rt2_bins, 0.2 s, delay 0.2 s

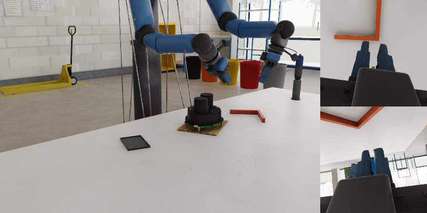R 480 -36 172, -1 71 -70, -100 -1 1, 11. L 548 123 162, -26 -20 -95, -58 81 -1, 17. Base. Camera 1280 -1046 389, -75 61 -25, 63 77 -1

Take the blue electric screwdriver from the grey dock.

0 128 128 128 128 128 128 226 122 153 130 137 124 178 82 128 128 128
